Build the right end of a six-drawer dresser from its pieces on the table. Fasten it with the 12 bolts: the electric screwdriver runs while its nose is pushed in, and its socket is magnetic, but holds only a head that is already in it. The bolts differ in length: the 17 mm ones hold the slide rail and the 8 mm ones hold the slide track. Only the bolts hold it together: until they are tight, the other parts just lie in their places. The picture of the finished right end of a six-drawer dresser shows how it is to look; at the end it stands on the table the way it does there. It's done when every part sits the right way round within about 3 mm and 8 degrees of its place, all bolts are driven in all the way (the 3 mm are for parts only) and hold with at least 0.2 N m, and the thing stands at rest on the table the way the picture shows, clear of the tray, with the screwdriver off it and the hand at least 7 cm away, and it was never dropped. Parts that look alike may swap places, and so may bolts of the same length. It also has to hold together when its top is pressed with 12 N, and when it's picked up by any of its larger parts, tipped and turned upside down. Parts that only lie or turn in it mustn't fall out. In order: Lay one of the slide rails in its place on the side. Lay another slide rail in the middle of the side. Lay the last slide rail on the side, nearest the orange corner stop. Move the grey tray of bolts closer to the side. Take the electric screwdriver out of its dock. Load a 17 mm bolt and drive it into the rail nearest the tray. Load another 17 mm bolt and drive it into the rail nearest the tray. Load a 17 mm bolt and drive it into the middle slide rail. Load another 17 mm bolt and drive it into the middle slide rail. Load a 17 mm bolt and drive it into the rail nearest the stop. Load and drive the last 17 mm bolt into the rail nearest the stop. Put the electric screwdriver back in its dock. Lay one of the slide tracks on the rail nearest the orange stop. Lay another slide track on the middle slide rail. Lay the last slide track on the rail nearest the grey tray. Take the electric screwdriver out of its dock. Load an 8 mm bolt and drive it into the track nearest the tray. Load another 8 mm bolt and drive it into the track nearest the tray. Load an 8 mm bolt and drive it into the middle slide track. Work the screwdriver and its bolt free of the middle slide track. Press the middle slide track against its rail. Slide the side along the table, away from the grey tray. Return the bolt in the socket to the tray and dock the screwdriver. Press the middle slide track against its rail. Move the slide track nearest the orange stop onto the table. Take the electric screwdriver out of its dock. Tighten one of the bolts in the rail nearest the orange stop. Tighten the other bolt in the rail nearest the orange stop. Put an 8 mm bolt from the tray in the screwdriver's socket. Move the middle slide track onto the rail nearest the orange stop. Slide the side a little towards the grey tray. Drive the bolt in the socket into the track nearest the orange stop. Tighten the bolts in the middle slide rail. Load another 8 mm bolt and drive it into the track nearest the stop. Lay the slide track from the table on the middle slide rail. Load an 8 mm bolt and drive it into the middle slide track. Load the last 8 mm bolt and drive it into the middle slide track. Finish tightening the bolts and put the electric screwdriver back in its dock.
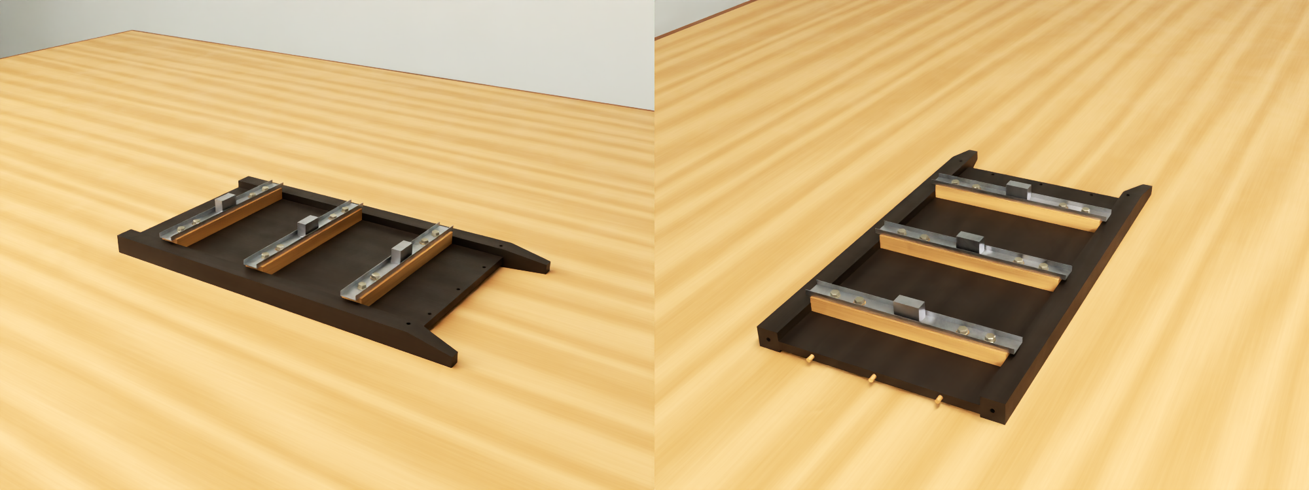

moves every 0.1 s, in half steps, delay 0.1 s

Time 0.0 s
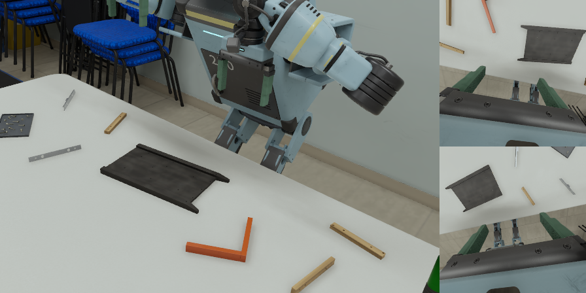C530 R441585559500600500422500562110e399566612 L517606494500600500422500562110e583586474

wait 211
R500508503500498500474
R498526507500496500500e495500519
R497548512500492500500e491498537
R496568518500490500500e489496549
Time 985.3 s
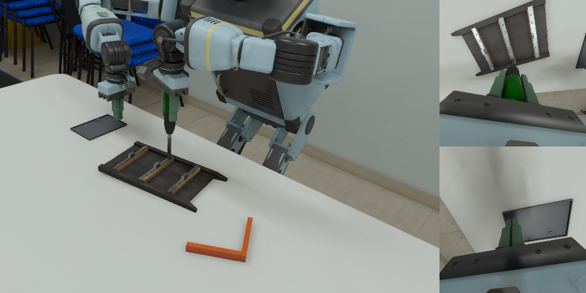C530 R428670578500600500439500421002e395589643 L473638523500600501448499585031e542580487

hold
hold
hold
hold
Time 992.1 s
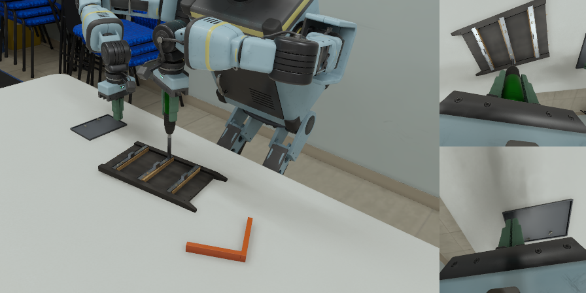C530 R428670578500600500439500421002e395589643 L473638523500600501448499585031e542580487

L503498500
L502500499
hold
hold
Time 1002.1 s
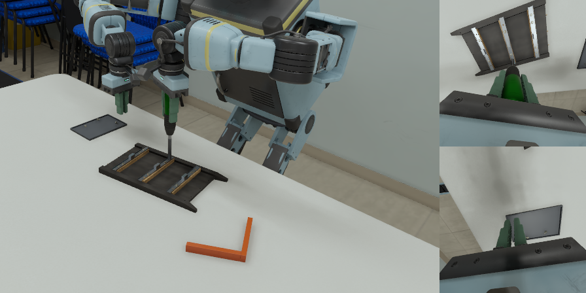C530 R432662575500600500439500421008e396586639 L473638523500600500448500585031e542579487

hold
hold
hold
hold
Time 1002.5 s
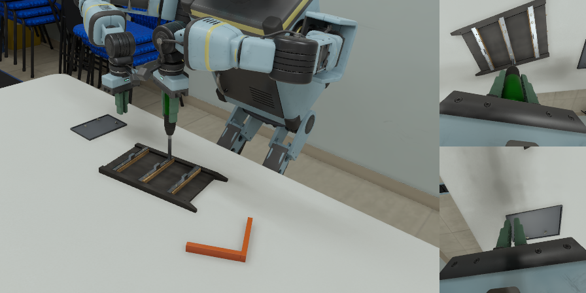C530 R432662575500600500439500421008e396586639 L473638523500600500448500585031e542579487

hold
hold
hold
hold
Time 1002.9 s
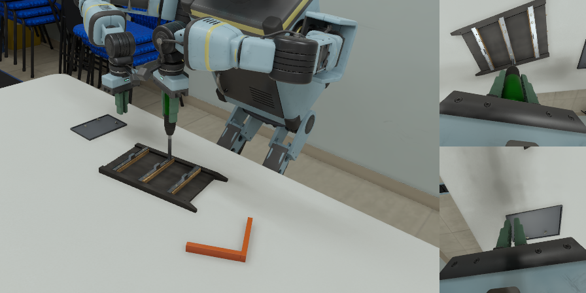C530 R432662575500600500439500421008e396586639 L473638523500600500448500585031e542579487

hold
hold
hold
hold
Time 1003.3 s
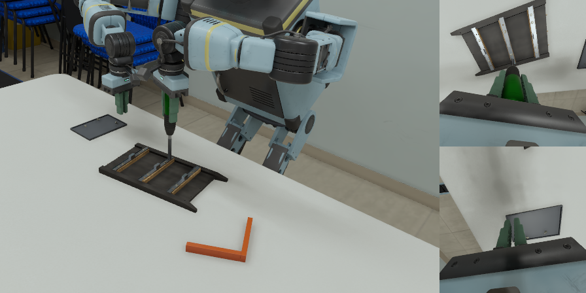C530 R432662575500600500439500421008e396586639 L474638523500600500448500585031e542579487

hold
hold
hold
hold
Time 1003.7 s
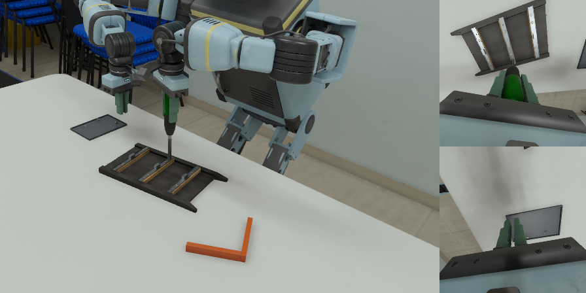C530 R432662575500600500439500421008e396586639 L473638523501600500448500585031e542579487

hold
hold
hold
hold
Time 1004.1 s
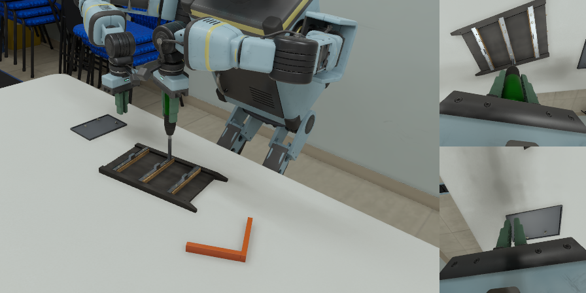C530 R432662575500600500439500421008e396586639 L474638523500600500448500585031e542579487

hold
hold
hold
hold
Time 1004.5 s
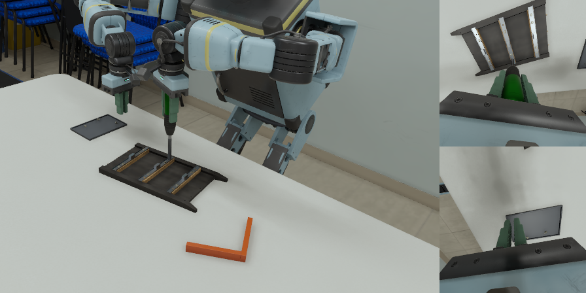C530 R432662575500600500439500421008e396586639 L474638523500600500448500585031e542579487

hold
hold
L500498500
L500500500
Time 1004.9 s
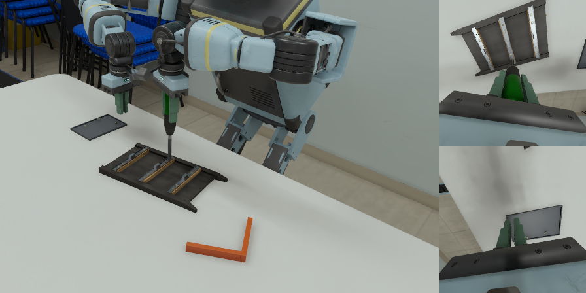C530 R432662575500600500439500421008e396586639 L474638523500600500448500585031e542579487

hold
hold
hold
hold
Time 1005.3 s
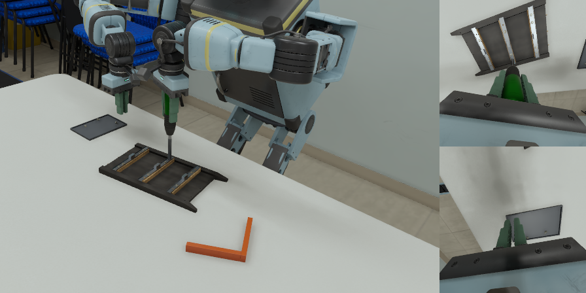C530 R432662575500600500439500421008e396586639 L474638523500600500448500585031e542579487

hold
hold
hold
hold
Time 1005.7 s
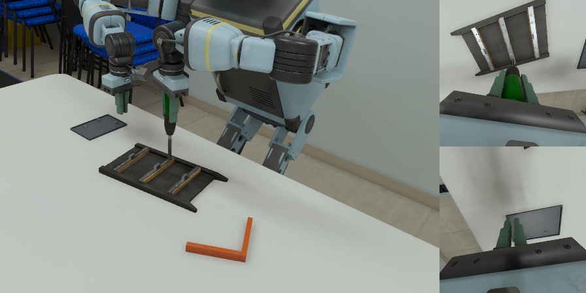C530 R432662575500600500439500421008e396586639 L474638523500600500448500585031e542579487

hold
hold
hold
hold
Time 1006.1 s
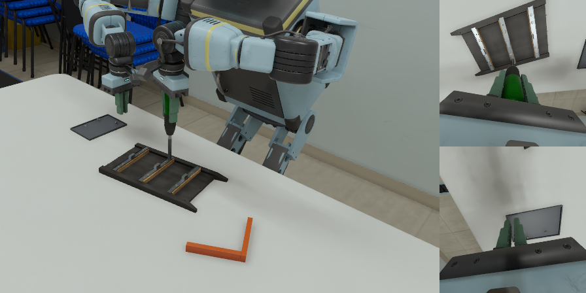C530 R432662575500600500439500421008e396586639 L474638523500600500448500585031e542579487

hold
hold
hold
hold
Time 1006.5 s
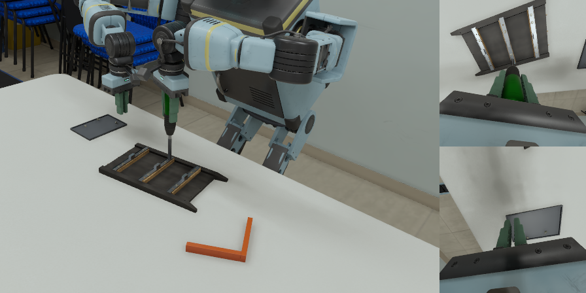C530 R432662575500600500439500421008e396586639 L474638523500600500448500585031e542579487

hold
hold
hold
hold
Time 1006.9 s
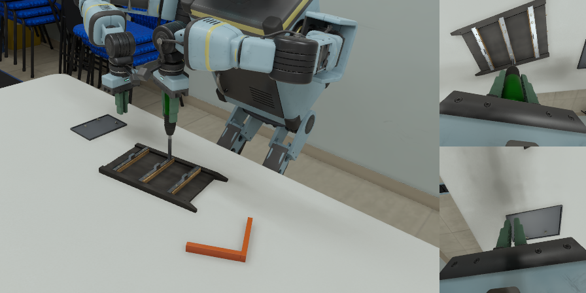C530 R432662575500600500439500421008e396586639 L474638523500600500448500585031e542579487

hold
hold
hold
hold
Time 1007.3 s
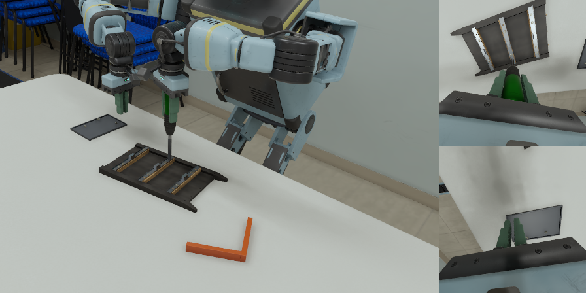C530 R432662575500600500439500421008e396586639 L474638523500600500448500585031e542579487

hold
hold
hold
hold
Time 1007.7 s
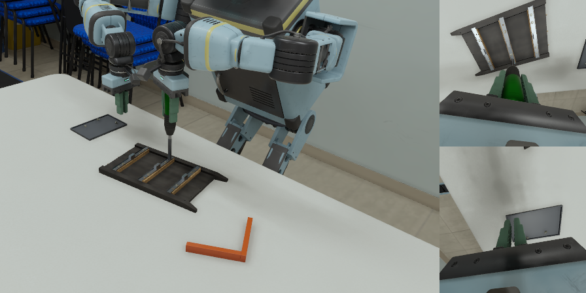C530 R432662575500600500439500421008e396586639 L474638523500600500448500585031e542579487

hold
hold
hold
hold
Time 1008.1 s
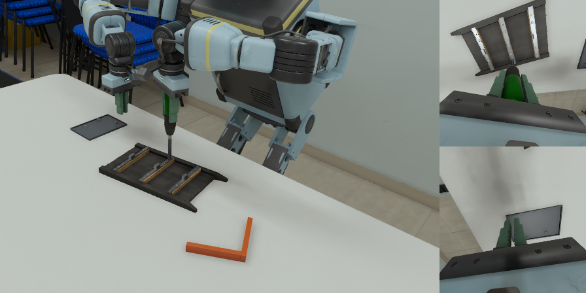C530 R432662575500600500439500421008e396586639 L474638523500600500448500585031e542579487

hold
hold
hold
hold
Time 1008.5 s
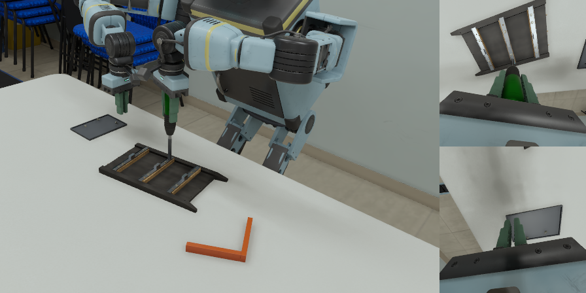C530 R432662575500600500439500421008e396586639 L474638523500600500448500585031e542579487

hold
hold
hold
hold
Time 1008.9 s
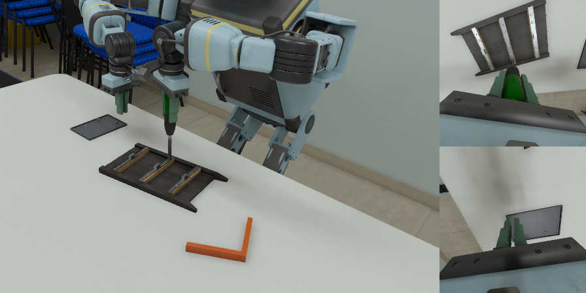C530 R432662575500600500439500421008e396586639 L474638523500600500448500585031e542579487

hold
hold
hold
hold
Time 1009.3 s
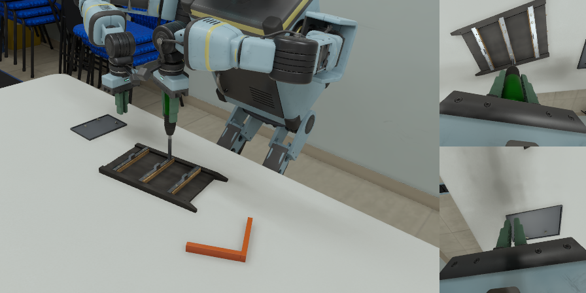C530 R432662575500600500439500421008e396586639 L474638523500600500448500585031e542579487

hold
hold
hold
hold
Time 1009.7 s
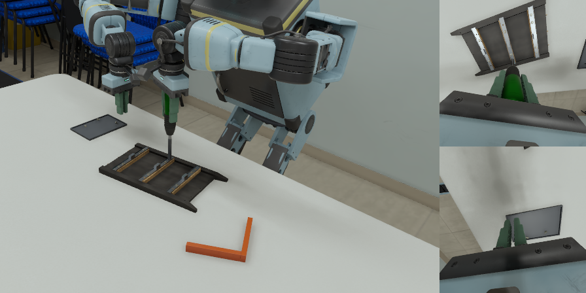C530 R432662575500600500439500421008e396586639 L474638523500600500448500585031e542579487

hold
hold
hold
hold
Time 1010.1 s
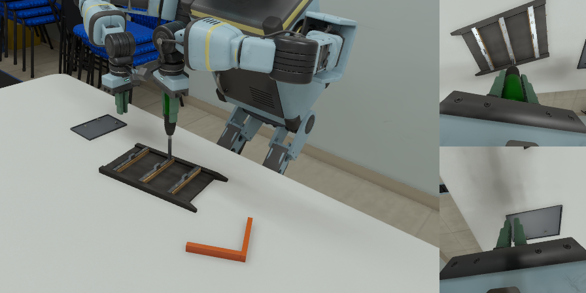C530 R432662575500600500439500421008e396586639 L474638523500600500448500585031e542579487

hold
hold
hold
hold
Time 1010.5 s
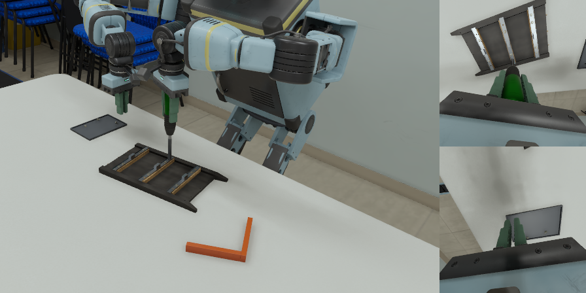C530 R432662575500600500439500421008e396586639 L474638523500600500448500585031e542579487

hold
hold
hold
hold
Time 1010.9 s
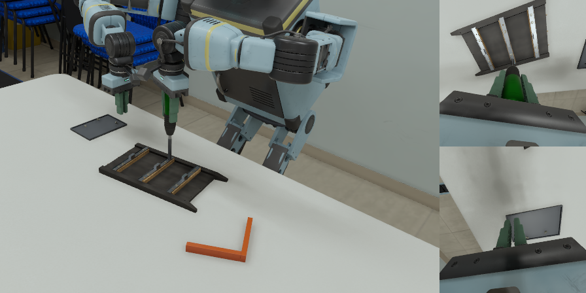C530 R432662575500600500439500421008e396586639 L474638523500600500448500585031e542579487

hold
hold
hold
hold
